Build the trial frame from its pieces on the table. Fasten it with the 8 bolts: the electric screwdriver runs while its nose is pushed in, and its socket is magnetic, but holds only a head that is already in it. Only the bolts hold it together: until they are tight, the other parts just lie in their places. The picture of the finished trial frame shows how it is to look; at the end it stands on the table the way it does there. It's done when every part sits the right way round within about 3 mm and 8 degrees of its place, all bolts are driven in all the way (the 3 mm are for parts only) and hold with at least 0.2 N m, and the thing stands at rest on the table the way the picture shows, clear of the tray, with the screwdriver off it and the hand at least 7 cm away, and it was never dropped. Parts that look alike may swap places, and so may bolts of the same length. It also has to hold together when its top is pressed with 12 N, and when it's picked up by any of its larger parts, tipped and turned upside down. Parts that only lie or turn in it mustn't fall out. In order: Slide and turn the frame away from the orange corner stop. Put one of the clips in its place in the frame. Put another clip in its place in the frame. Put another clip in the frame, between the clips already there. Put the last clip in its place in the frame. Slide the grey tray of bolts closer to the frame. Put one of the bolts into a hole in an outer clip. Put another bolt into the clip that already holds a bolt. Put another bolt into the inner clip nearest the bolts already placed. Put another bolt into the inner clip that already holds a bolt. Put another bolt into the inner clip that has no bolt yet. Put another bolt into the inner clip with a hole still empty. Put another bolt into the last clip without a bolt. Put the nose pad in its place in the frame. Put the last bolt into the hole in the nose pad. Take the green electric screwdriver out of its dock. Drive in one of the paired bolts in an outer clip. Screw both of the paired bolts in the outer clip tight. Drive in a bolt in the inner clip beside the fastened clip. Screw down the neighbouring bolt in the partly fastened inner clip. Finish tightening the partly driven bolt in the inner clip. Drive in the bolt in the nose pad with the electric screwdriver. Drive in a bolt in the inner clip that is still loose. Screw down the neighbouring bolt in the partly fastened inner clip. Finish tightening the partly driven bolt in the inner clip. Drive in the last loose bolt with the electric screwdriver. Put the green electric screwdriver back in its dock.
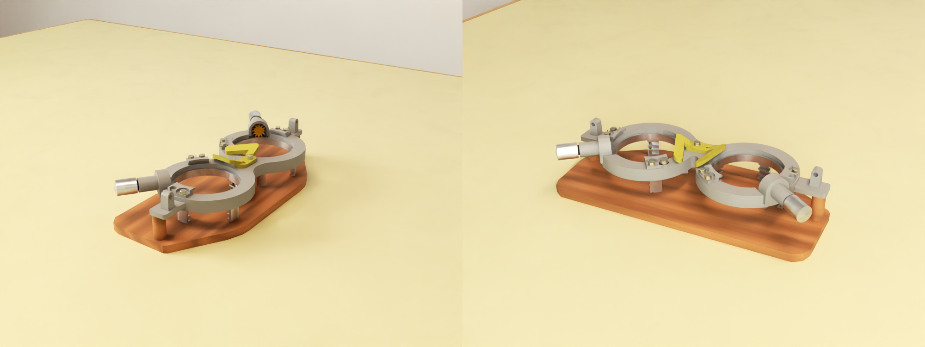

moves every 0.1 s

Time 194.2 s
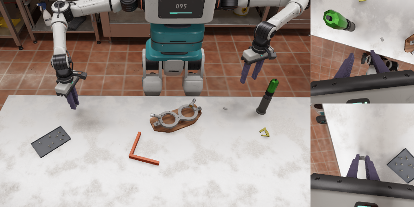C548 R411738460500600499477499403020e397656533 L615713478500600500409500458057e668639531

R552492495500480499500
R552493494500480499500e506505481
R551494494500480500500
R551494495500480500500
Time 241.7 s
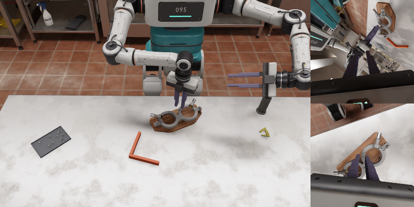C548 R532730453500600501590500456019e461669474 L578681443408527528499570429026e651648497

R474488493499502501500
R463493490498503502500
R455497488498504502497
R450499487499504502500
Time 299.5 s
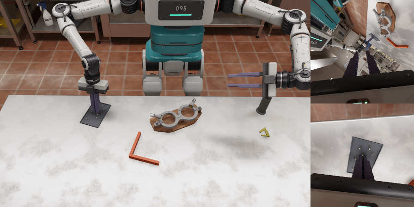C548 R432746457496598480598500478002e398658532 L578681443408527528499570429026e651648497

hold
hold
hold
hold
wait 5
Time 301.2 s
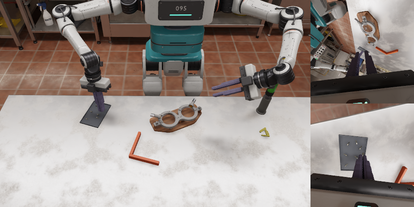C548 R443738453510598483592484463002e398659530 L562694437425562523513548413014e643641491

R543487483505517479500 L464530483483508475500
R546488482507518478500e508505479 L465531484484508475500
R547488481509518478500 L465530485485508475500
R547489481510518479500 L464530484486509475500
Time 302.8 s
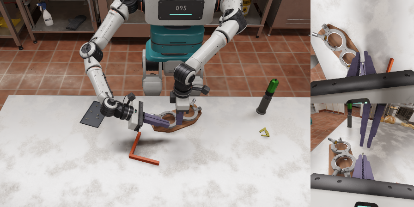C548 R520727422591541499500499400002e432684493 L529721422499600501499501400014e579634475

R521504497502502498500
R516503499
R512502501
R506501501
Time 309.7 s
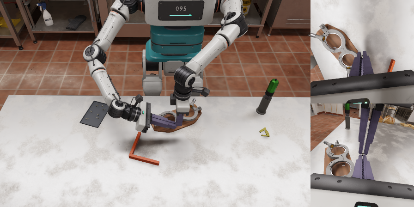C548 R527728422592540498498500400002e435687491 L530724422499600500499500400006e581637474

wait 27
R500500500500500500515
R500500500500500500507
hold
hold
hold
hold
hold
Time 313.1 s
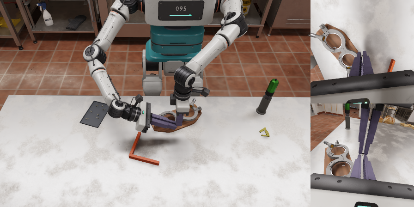C548 R527728422592540498498500400008e435687491 L530724422499600500499500400006e581638474

R497500500 L500499500
R492500500 L501498500
R486499500 L502498502500503500500
R481498500501500500500 L504498505500508500500
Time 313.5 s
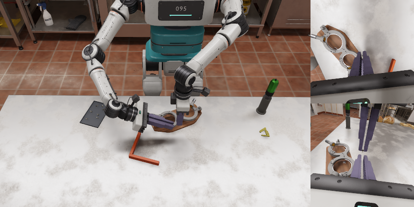C548 R522728422592540498498500400008e434686492 L530724423499600500496500400006e582637474

R476496502502500503500e487489503 L508498511500515500500
R472495505504501506500 L513500516500522500500
R468495509506502510500 L517502522500529500500
R463498513508503514500 L518504526501533500500
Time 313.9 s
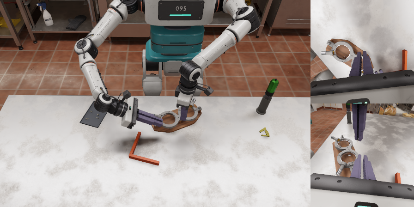C548 R509726425586551499495507400008e426680494 L536724431499600500460500408006e591632474

R458500516510504518500 L520504527501535500500
R454503518511505521500 L521504527501536500500
R453505518511507522500 L521504527501536500500
R453507518511507521500 L520505527500535500500
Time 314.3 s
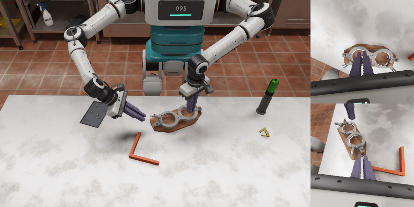C548 R489728433567574502482519404008e416669499 L545726442500600501418500443006e605629476

R453508518510507521500 L518506525500533500500
R453508518509508522500 L516507523501530500500
R452508518508509522500 L513509518501523500500
R451509518508509522500e492484508 L510511512501515500500
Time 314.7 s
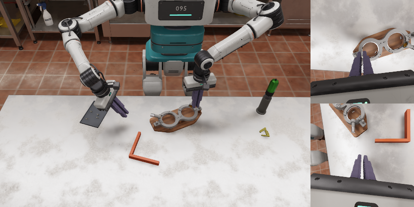C548 R468732441540591506462523410008e410662504 L552729451500600501402500480006e614629478

R452511518507509522500 L505510507501508499500
R453512517506509522500 L502507503
R453513517505510522500 L500504501500501500500
R454513517504510522500
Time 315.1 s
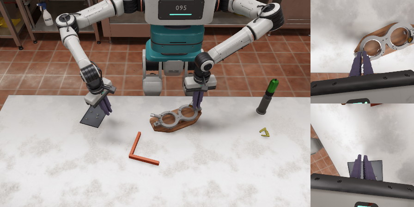C548 R447737449509599511443514419008e408658507 L552732453500600501401500485006e615631478

R459512517503509520500
R464511515502508517500
R474508511501506513500
R484505507501503509500
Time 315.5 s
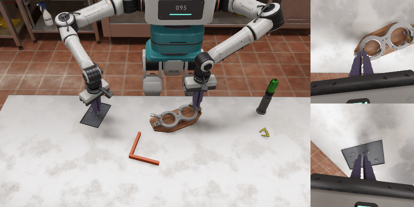C548 R433741455488598513433502426008e406658510 L552732453500600501401500485006e615631478

R492503503
R497501501
R499500500500500501500
hold
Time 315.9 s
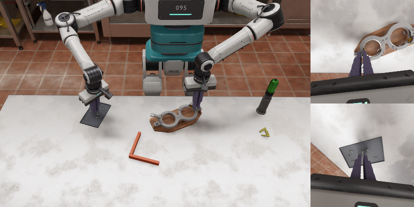C548 R432742455485598514432500427008e406658510 L552732453500600501401500485006e615631478

R501500500500500500500
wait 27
R500501500
R500503500 L501501499
R500505500 L500502499
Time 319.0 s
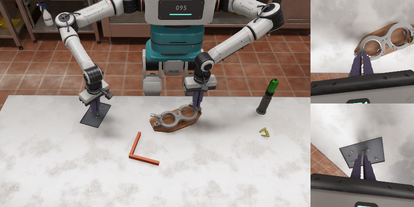C548 R432742455485598514432500427008e406658509 L552732453500600501401500485006e615631478

R500506500 L500503500
R500507500 L500503500500502500500
R500507500 L499503499500504500500
R500505500 L499502499500506500500
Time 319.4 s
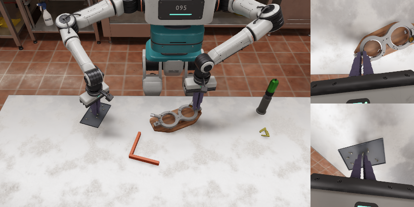C548 R432745455485598514432500427008e407659509 L552733452500600501401500488006e615632477

R500503500 L499502500500507500500
L499501501499509500500
L499502501499509500500
L499502500500508500500
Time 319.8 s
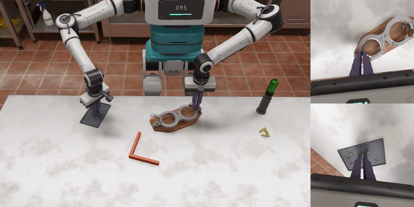C548 R432746455485598514432500427008e407659509 L552734453501600500400500501006e615632477

L499501499500507500500
L500500499500506500500
L500499500
L500499500500501500500
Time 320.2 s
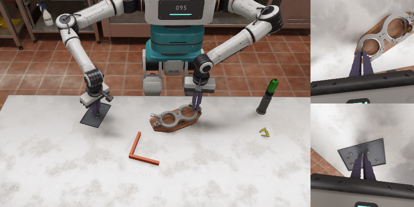C548 R432746455485598514432500427008e407659509 L552734452501600500400501509006e615633477

L500500500
hold
R501501500500500500492
hold
hold
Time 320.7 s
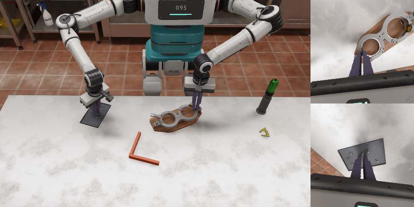C548 R432746455485598514432500427003e407659509 L552734452501600500400501509006e615633477

hold
hold
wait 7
L500501501
hold
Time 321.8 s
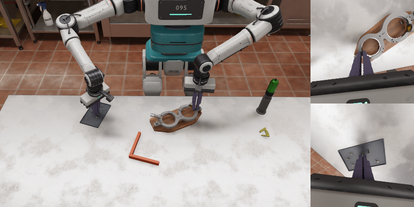C548 R432746455485598514432500427002e407659509 L552734453501600500400501509006e615633477

L500501500
hold
hold
hold
hold
hold
hold
hold
hold
hold
hold
hold
hold
hold
R499501500
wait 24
L500500500500500500505
L500500500500500500504
hold
hold
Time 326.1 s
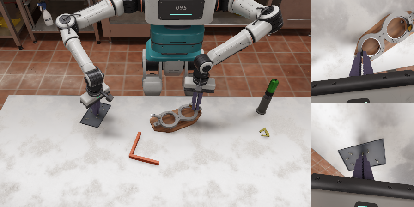C548 R432746455485598514432500427002e407659509 L552734453501600500400501509006e615633477

hold
hold
hold
R500499500
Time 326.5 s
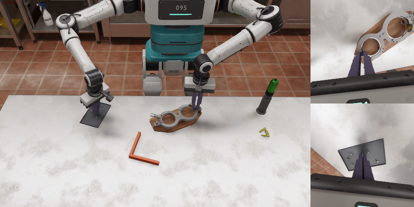C548 R432746455485598514432500427002e407659509 L552734453501600500400501509010e615633477

R500496500 L501498500
R504492498500499498500 L501495500
R510488495500498495500 L500490500500500500504
R519486492500496491500 L498488497500496500500
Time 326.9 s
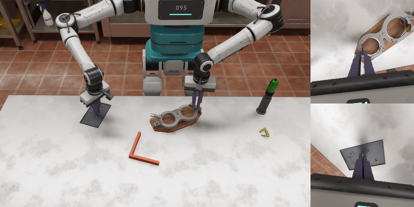C548 R434742454488598513433502425002e407658509 L552732453501600500400500509010e615632477

R530484489499494486500 L495487494500490500500
R538485486498492482500e502496496 L492488490500483500500
R543486484497491480500 L489489486500476500500
R545488483496491479500 L486492482500471500500e481496497
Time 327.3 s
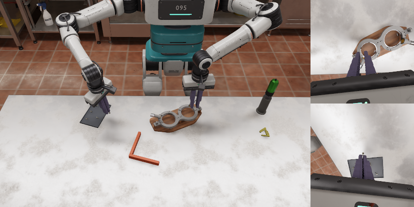C548 R450736448512599511445515418002e408657507 L549727448500600500401500484014e612630477

R546489483495490478500 L484494479500467500500
R545490483495490478500 L483495477500466500500
R545490482494491479500 L483496477500466500500
R545492482493491479500 L483497477500465500500
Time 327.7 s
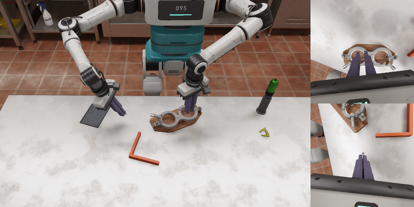C548 R470731440541591507464524410002e411661503 L542724439500600501422501438014e602630475

R546492483492492478500 L483496478499465500500
R547493483491492478500e510514492 L483496478499466500500
R549493483490493479500 L484496478499466500500
R549494482489493479500 L486496479500468500500
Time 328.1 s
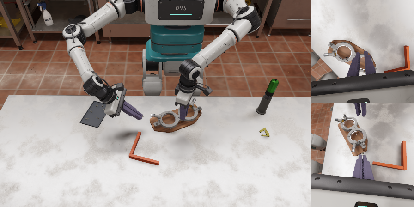C548 R491728433568574503483520403002e416668499 L534722429500600501464500407014e590632474

R549495482489494479500 L487496482500472500500
R546497483489495480500 L490497486499479500500
R542499485490496482500 L493498491499486500500
R537502488491497485500 L496499495499493500500
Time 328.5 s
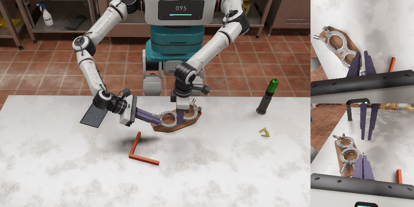C548 R511726425586550500496507400002e426679494 L530721423499600501497501400014e582636474

R533505491493498489500 L498500498500497500500
R528506494496499494500 L500500499
R523505497498500497500
R517504499
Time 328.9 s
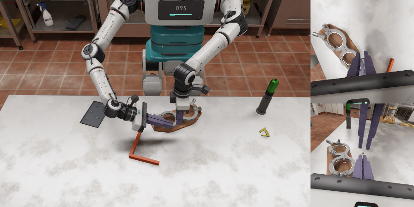C548 R524728422592540499499500400002e434686491 L530721422499600501500501400014e581636474

R512502500
R506500500
hold
hold
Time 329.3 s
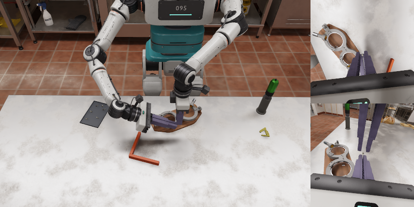C548 R527728422592540498498500400002e436686491 L530721422499600501500501400014e581636474

hold
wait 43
L500500500500500499500
L501502500500500498500
L501504500500500497500
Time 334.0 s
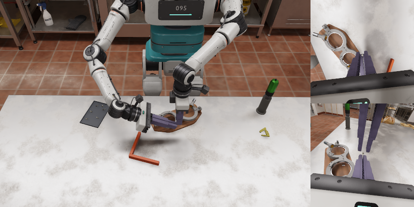C548 R527728422592540498498500400002e436686491 L530721422501600501500501400014e580636475

L501505500500500497500
L501505500
L501504500
L501503500
